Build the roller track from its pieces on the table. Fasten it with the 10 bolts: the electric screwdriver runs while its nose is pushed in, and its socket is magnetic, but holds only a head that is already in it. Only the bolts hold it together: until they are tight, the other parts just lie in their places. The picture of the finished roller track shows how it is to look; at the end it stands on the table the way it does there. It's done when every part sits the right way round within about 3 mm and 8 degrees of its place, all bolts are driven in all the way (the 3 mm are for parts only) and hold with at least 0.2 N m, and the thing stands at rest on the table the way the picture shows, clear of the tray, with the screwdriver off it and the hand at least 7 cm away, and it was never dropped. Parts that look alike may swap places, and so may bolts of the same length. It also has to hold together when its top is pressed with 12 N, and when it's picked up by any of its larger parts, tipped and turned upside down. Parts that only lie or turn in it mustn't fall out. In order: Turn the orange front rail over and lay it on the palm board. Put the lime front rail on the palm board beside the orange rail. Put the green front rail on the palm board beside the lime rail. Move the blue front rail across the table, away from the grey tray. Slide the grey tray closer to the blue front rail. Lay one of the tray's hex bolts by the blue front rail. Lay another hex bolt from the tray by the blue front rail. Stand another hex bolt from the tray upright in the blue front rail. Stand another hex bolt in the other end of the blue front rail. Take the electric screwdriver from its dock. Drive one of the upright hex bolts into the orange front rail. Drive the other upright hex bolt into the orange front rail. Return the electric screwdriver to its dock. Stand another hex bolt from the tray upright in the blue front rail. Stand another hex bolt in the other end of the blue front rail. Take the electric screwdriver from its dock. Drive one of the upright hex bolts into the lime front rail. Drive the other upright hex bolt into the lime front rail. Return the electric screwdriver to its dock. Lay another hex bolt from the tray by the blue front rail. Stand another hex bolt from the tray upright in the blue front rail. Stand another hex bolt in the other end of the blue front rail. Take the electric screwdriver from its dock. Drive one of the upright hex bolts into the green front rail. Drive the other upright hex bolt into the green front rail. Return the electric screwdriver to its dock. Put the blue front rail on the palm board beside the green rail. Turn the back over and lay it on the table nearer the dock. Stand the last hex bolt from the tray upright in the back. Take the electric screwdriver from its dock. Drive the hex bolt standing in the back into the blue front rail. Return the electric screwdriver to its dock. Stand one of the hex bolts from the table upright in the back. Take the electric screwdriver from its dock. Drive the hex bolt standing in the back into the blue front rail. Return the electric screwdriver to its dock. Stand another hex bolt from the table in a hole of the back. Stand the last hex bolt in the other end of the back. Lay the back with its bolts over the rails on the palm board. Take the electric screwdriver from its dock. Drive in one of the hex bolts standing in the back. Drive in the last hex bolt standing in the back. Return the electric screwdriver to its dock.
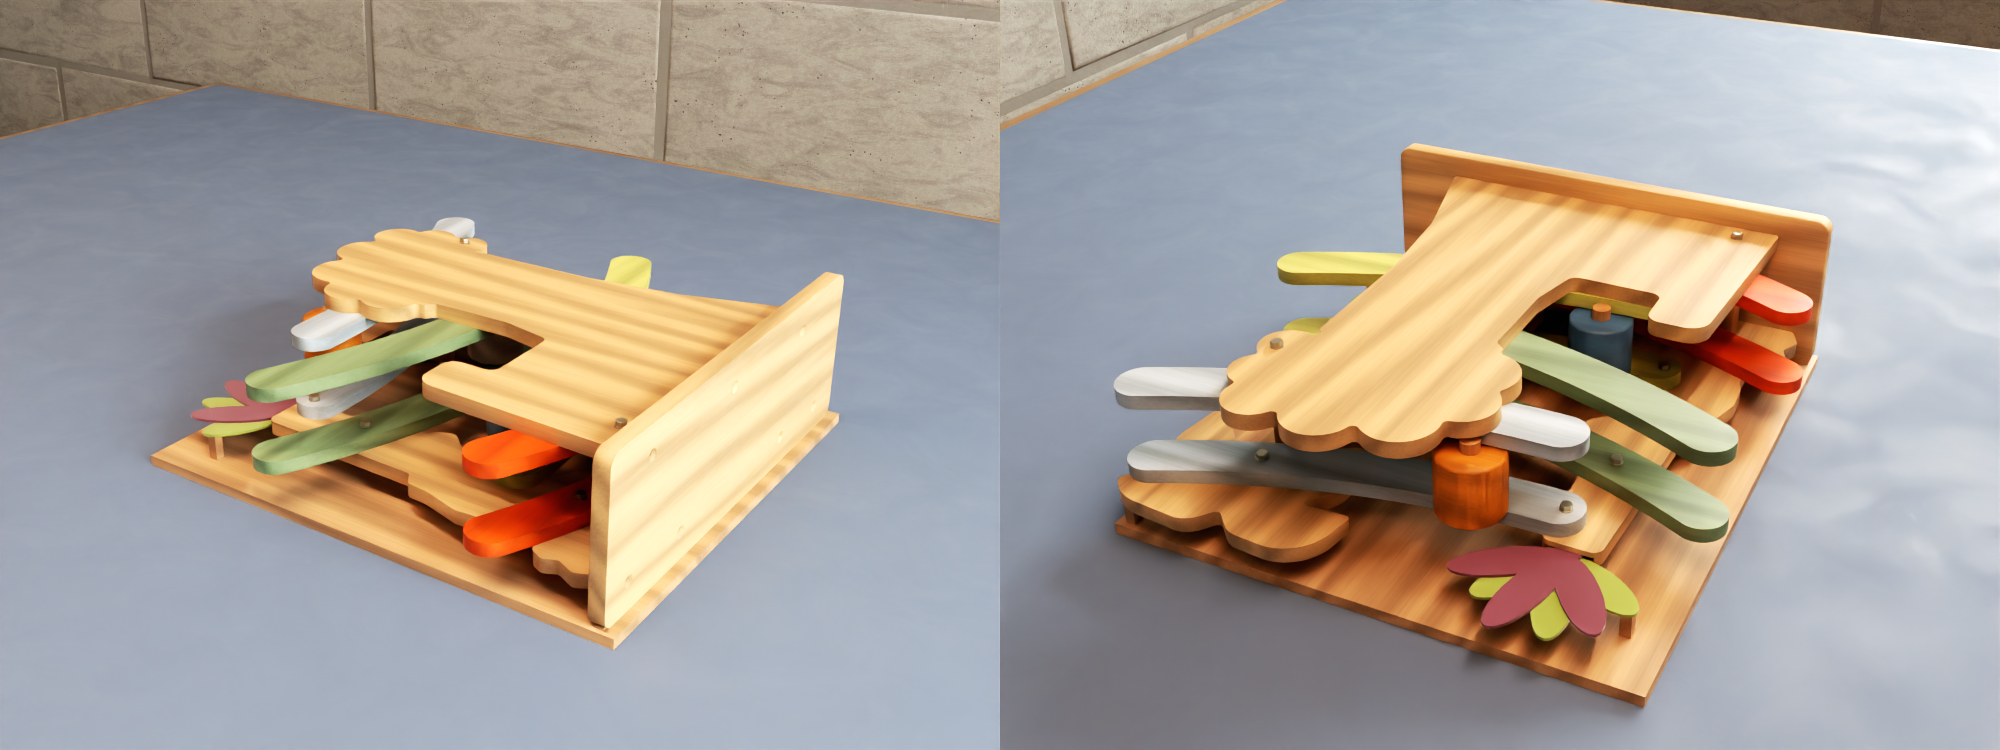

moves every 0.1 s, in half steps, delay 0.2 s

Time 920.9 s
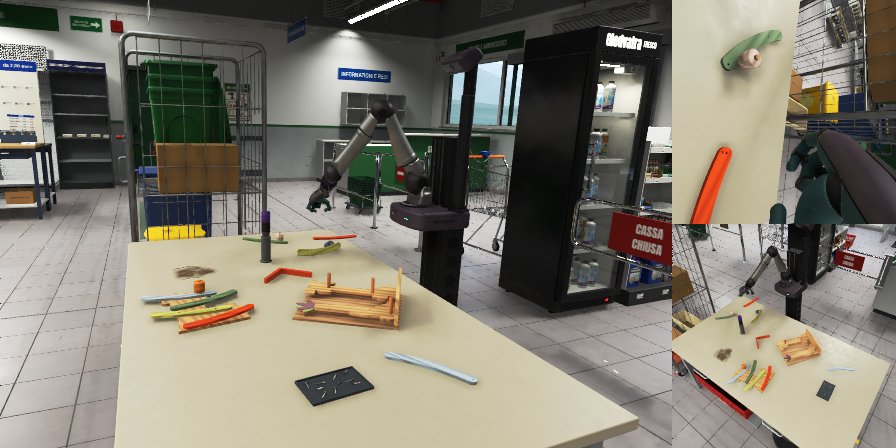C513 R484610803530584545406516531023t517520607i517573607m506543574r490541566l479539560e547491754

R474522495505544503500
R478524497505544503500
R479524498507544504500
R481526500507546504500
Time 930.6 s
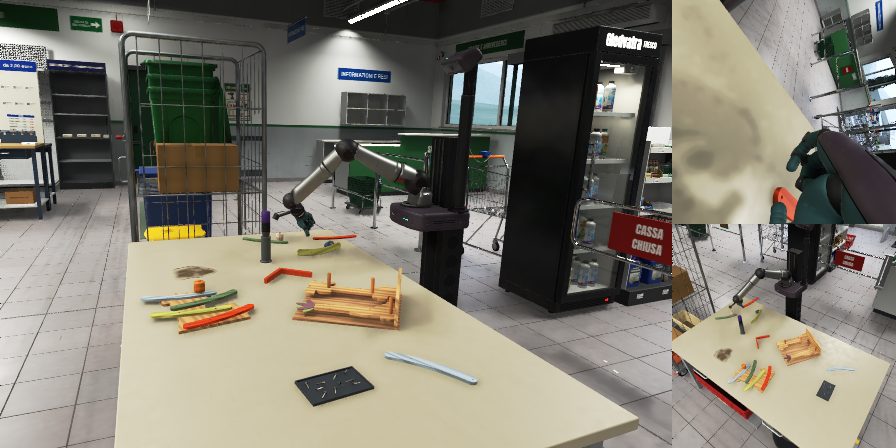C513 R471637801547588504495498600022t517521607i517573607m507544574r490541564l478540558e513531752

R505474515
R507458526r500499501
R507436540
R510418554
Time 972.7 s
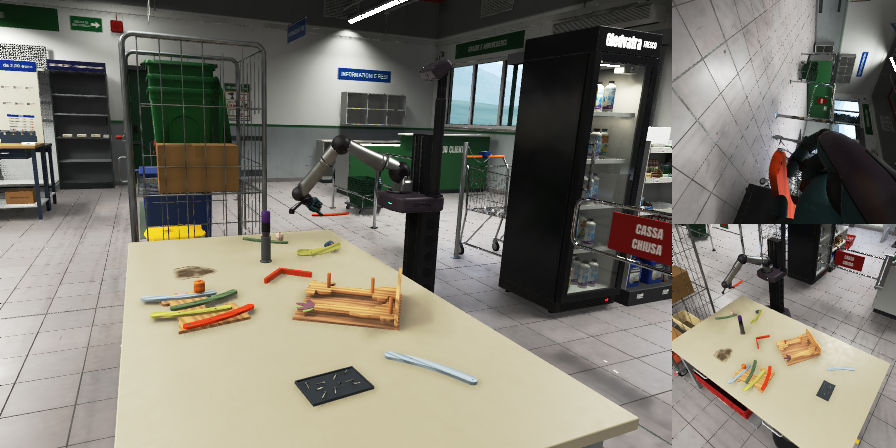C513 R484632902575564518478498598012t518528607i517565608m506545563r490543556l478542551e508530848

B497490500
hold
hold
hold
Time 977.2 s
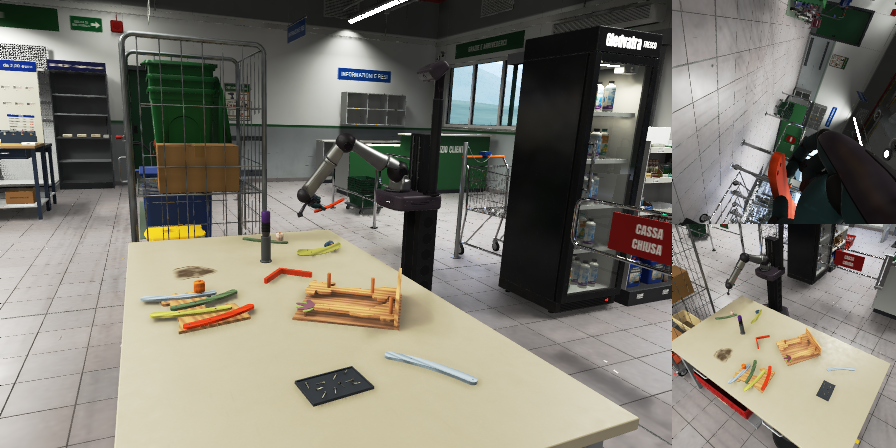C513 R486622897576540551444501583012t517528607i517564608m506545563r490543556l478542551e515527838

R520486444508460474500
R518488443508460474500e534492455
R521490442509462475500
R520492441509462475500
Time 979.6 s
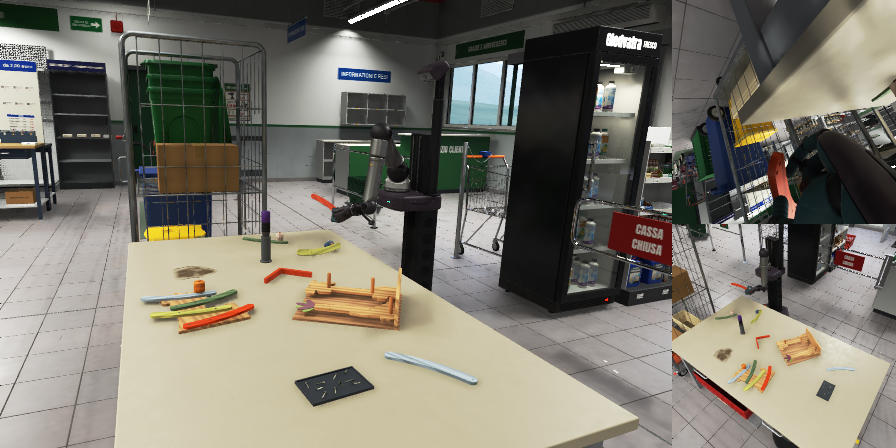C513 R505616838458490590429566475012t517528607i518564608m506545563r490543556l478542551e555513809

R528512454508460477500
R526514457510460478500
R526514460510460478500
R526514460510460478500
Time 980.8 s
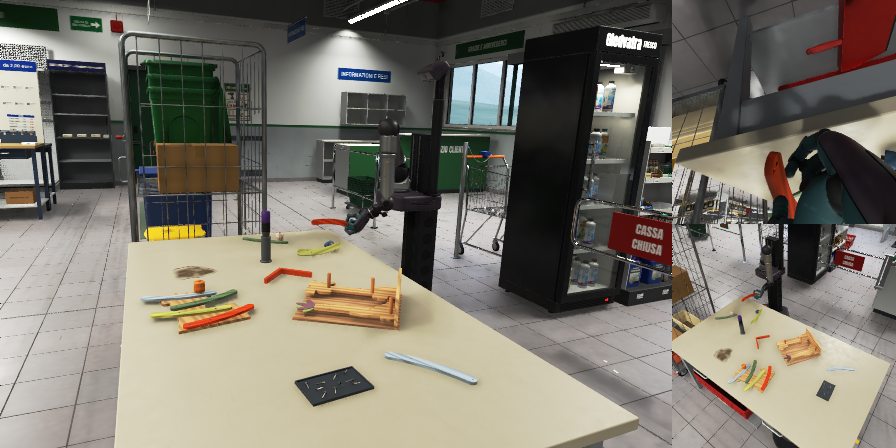C513 R514626816409506541486590458012t517528607i518564608m506545563r490543556l478542551e562508810

R506538494520486499500
R504534498524492504500
R503528499528496509500
R503520499532498514500
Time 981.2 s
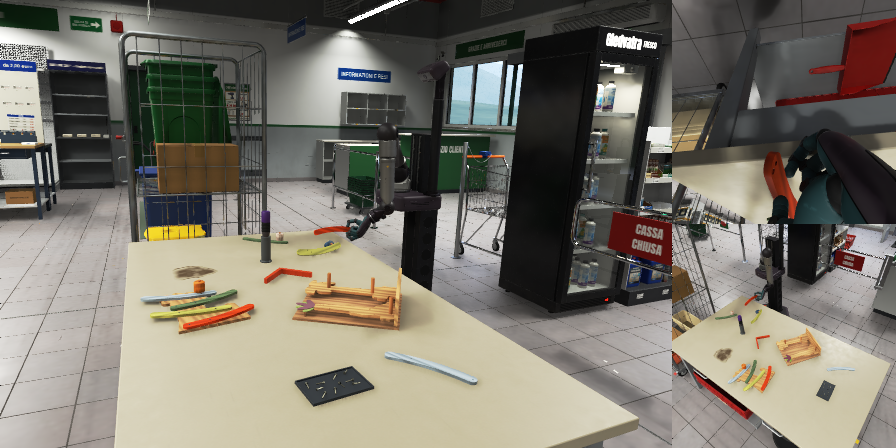C513 R515633813405505530494595468012t517528607i518564608m506545563r490543556l478542551e561515805

R502514501535498516500
R502508504539498516500
R502506504541498517500
R502504504543498519500
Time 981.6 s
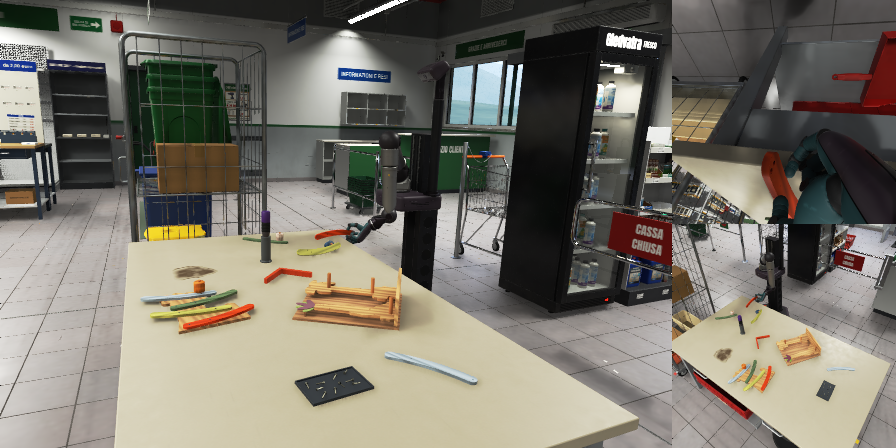C513 R516636813405491529487598488012t517528607i518564608m506545563r490543556l478542551e564525799

R501504503543498519500
R499504504543498519500
R499506504543498519500
R499506504542498520500
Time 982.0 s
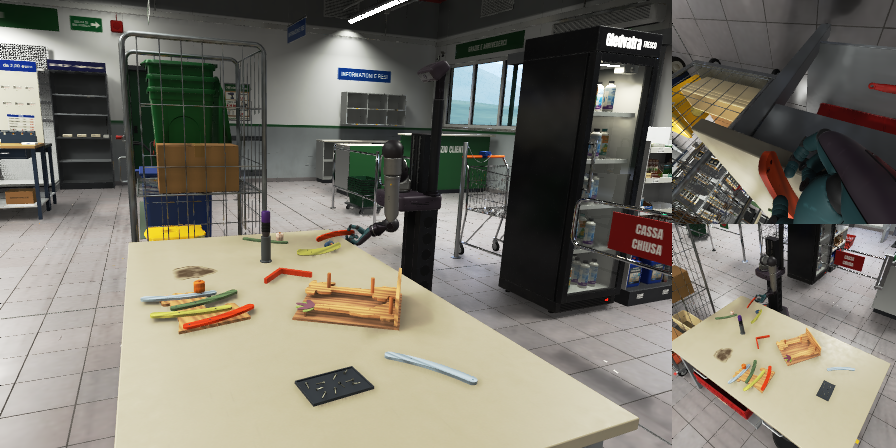C513 R516636813406474523476596513012t518528607i518564608m506545563r490543556l478542551e567535793

R499506504540498519500
R499504504540498519500
R499506504543498519500
R499506504543498519500
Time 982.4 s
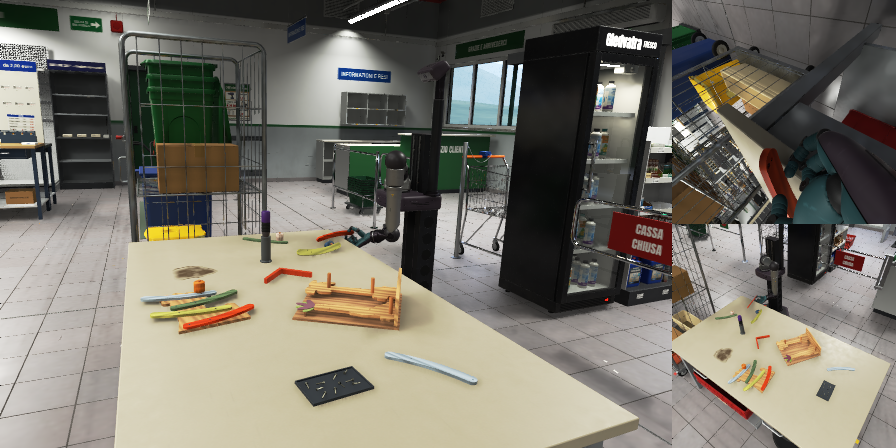C513 R516637813410459513466587536011t518528606i517565608m506545563r490543556l478542551e571547789

R499508504543498519500t498509496e509574489
R499508504543498519500
R498508506542498520500
R499508504542498520500
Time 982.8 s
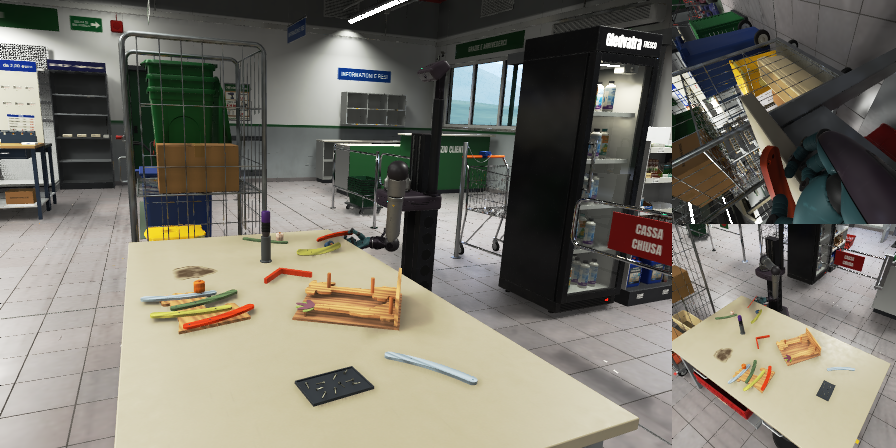C513 R516637812415447500456570556011t518529606i517564608m506545563r490543556l478542551e573559787

R499506504540498519500t502509496i502491496
R501506506538500518500t502506499i500497501
R500508507532500516500i500497501
R501498503498500499500t500504499i500496500
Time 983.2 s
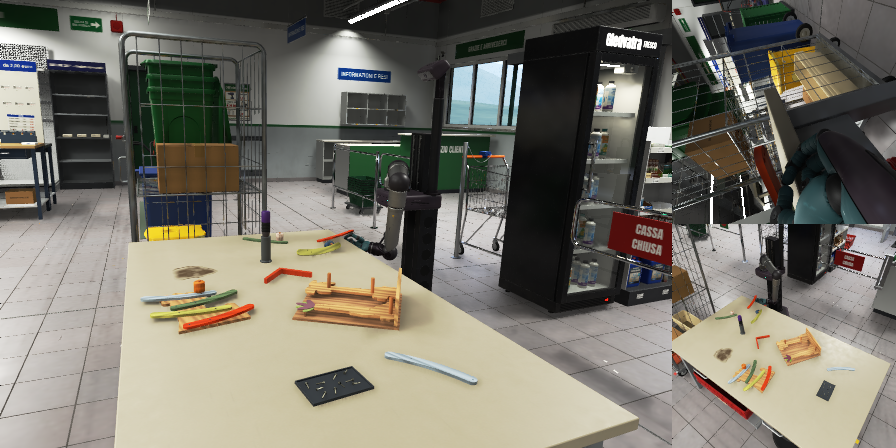C513 R516638812421440485449549570000t518539602i520552603m506545562r490543556l478542551e576571787

Rt501505499i501495499
Rt501506498i501494498
Rt501507497i501494498
Rt501508496i501493497
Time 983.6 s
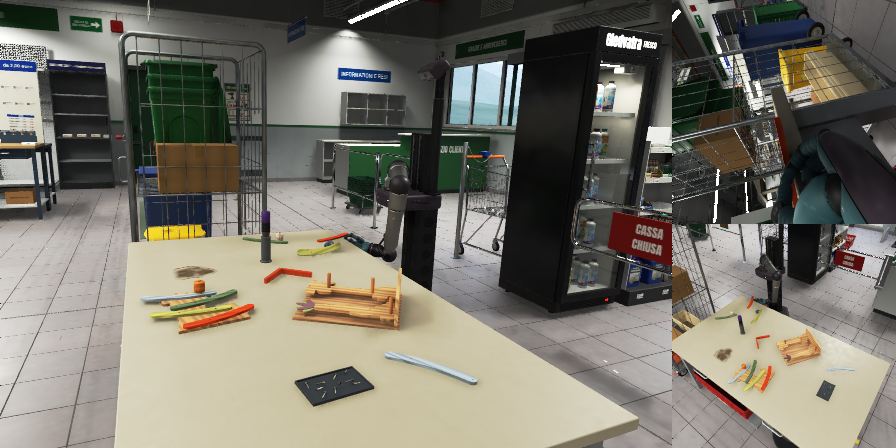C513 R516638812421440485449550570000t518540604i520551605m506545562r490543556l478542551e576571787

Rt501508496
Ri501493497
Rt501509496i501492496
hold
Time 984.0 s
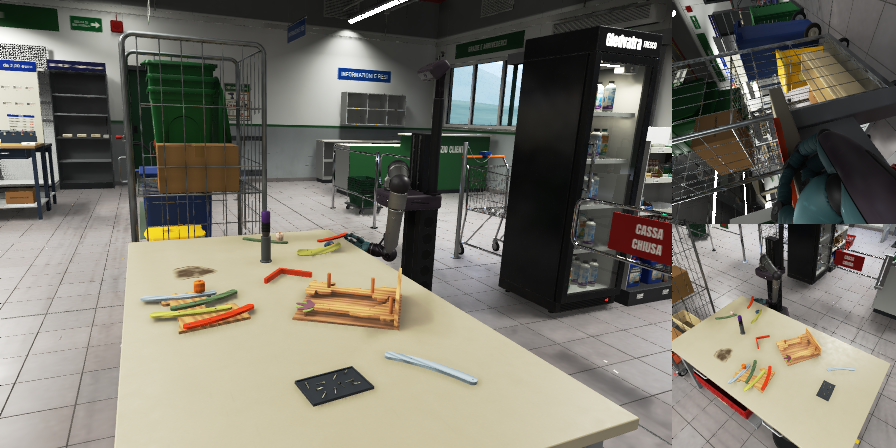C513 R516638812421440486449550570000t518540605i521551606m506545562r490543556l478542551e576571787

hold
Rt502510495i502492495
Ri502491495
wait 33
Rt501502498i500500498m500500502r500499502l500499501
Rt500490501i498514501m500499504r500499504l500499503
Rt499480501i498519501m500499510r500498508l500499505
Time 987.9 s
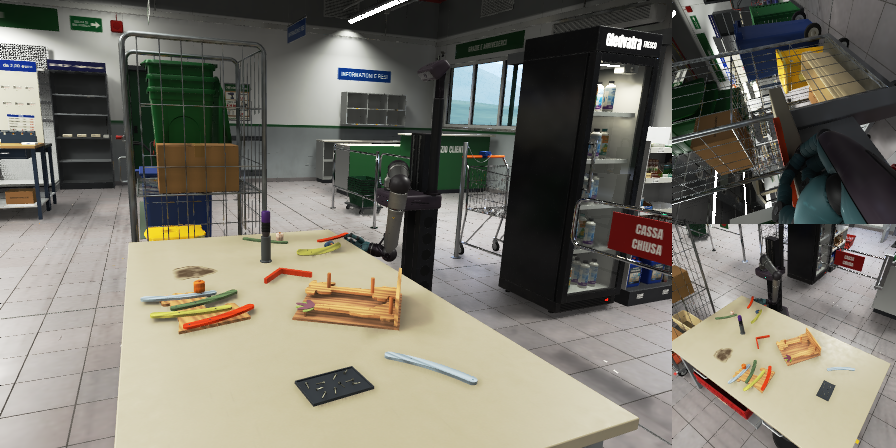C513 R516638812421440486449550570000t517540606i519551607m506545563r490543556l478541551e576571787

Rt499481501i497521501m500499506r500499505l500499505
Rt499488500m500500506l500499503
Rt500495500m500500504r500500502l500500502
Rt500498500l501500502
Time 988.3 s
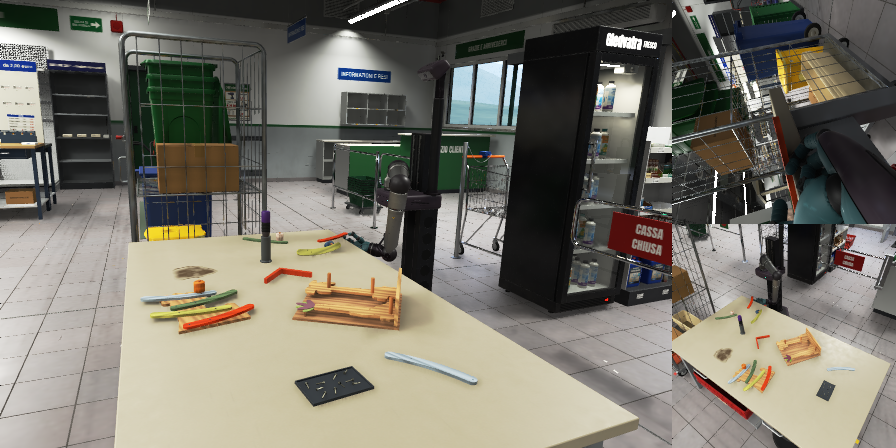C513 R516638812421440486449550570020t517522606i517571608m506544571r490541563l478540556e576571787

R502496501r500500502
R501486503
R501468503r500499501l500500501
R499440504
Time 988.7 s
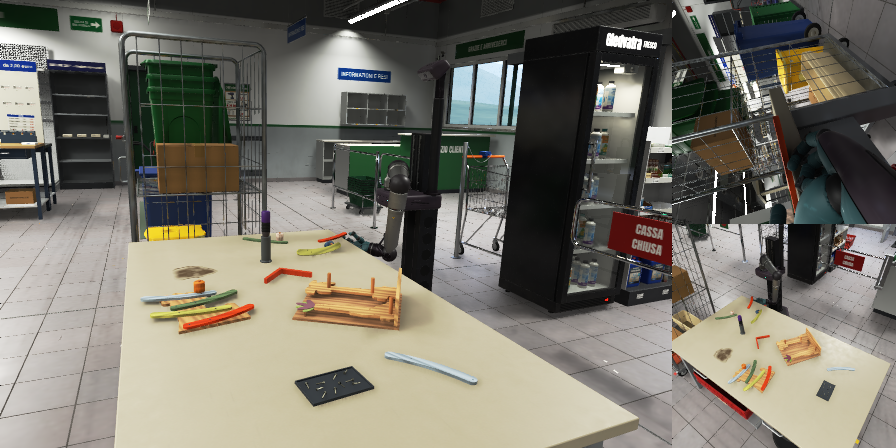C513 R516638812421440486449550570024t517520606i516574607m506544574r490541565l479540558e576570787

R498414503
R497394501e499398504
R495386497
R497386498l500499501
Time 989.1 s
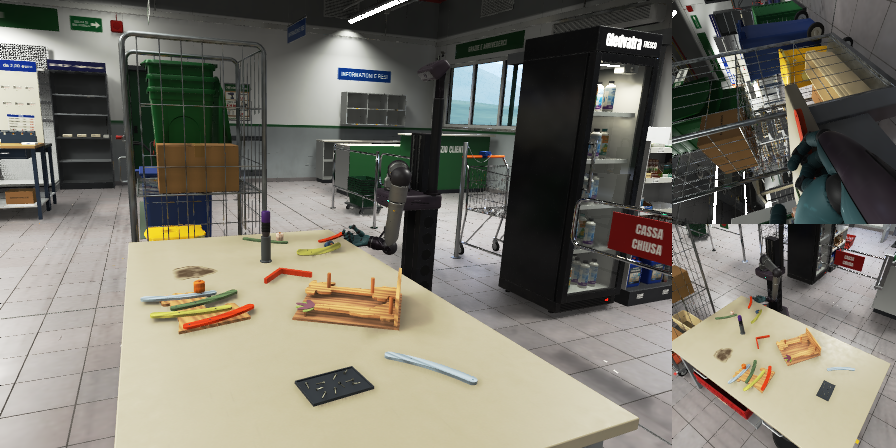C513 R515625813421440485449550570025t517520606i516575607m506544574r490540566l479540559e577558787

R499394502
R502418504
R502444504
R502470504
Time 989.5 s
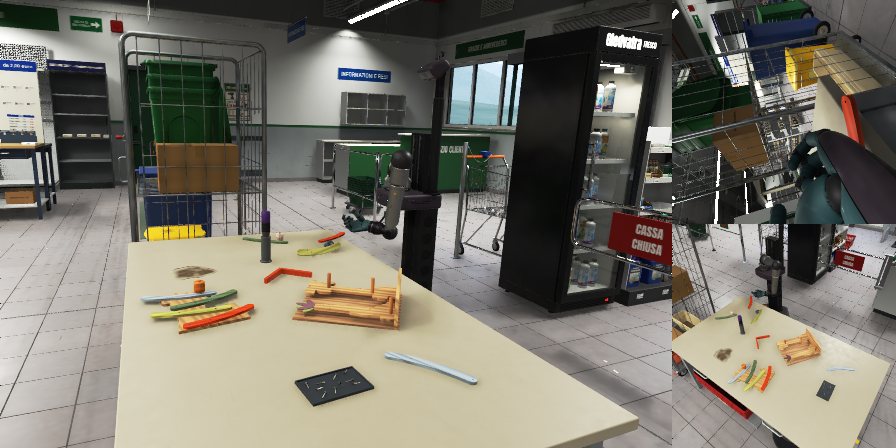C513 R515607812421441486449550570025t517520606i516575607m506544574r490540566l478539560e577539790

hold
hold
hold
hold
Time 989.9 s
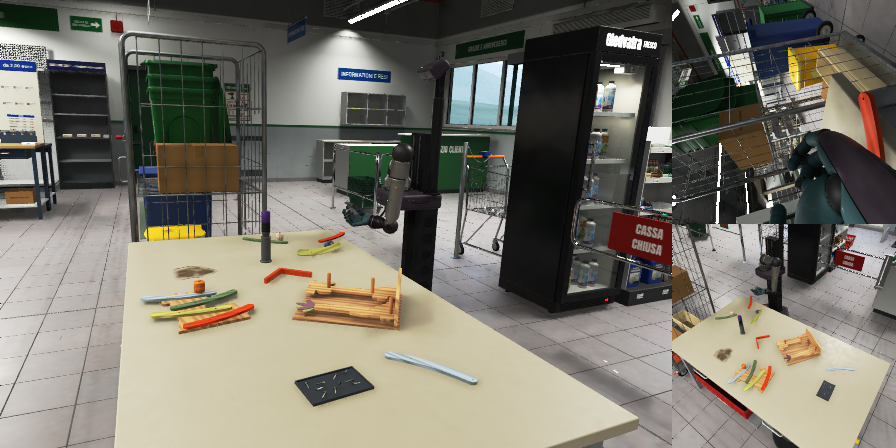C513 R515603812421440486449550570025t517520606i516575607m506544574r490540566l478539560e578535791

hold
B500497502
B501487510
B503472522
B504457534
B506447541
B506442544
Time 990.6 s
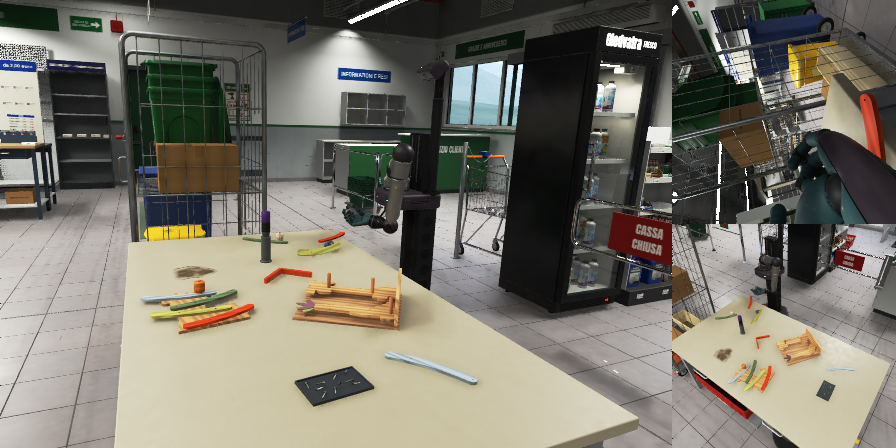C513 R514604815422440482446550568025t517520606i516575607m506544574r490540566l478539560e578536799

B506444544
B505450539
B504461531
B503476519
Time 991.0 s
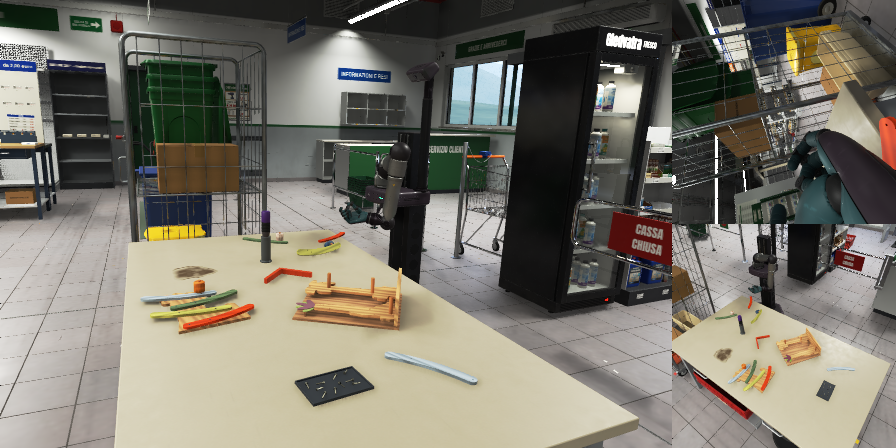C513 R511603827425440473438550561025t517520606i516575607m506544574r490540566l478539560e577536817

hold
hold
hold
hold
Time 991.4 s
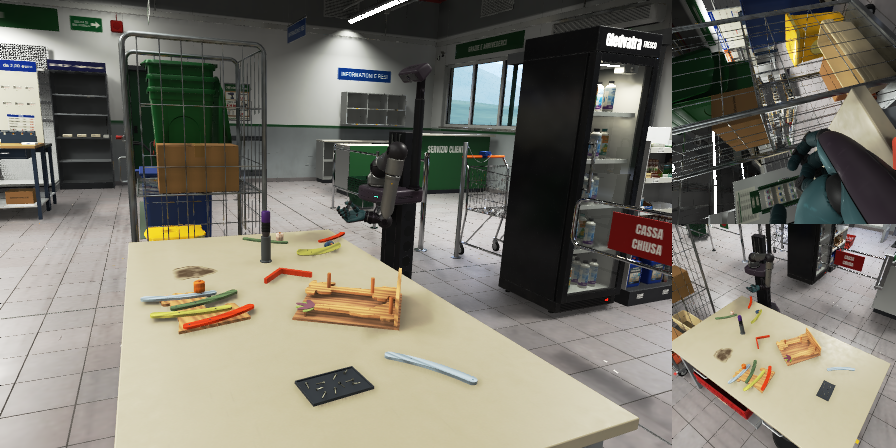C513 R509604830426440469435550558025t517520606i516575607m506544574r490540566l478539560e576536822

hold
hold
hold
hold
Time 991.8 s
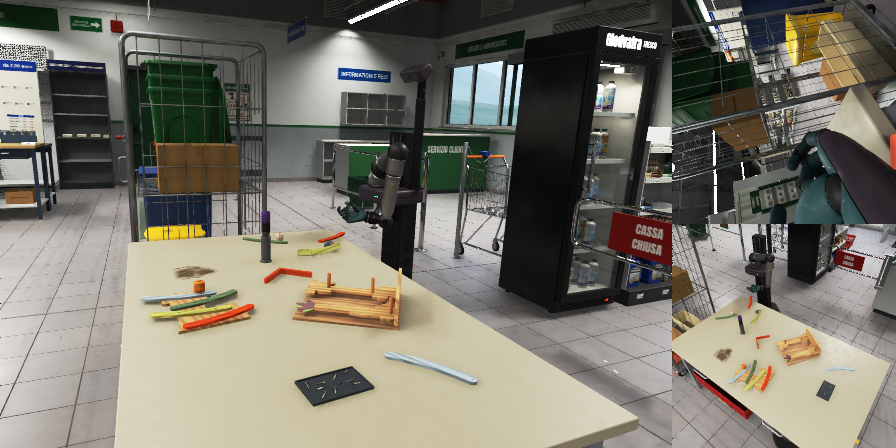C513 R510604829426440469435550558025t517520606i516575607m506544574r490540566l478539560e576536822

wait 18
R505502503500502500500
R512504503498504499500
R526514500498512499500
R540522500498518499500
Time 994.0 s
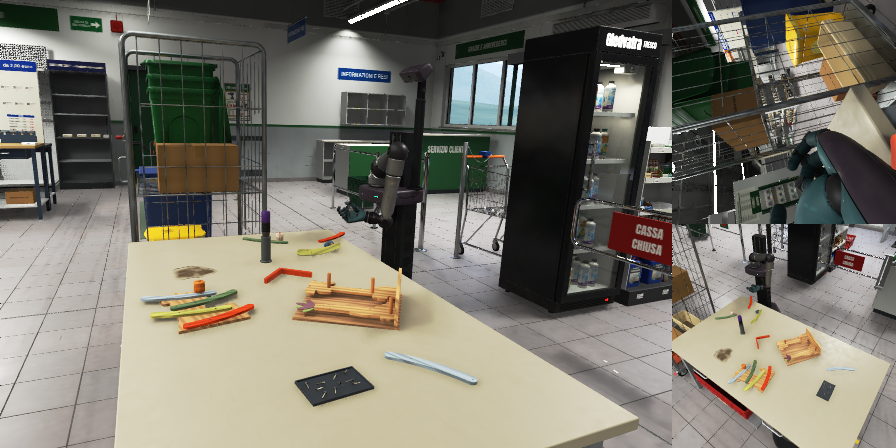C513 R510604830426440470436550558025t517520606i516575607m506544574r490540566l478539560e576536822

R550530497500524500500
R553532496500526500500
R544528495502524501500
R529518495502518501500
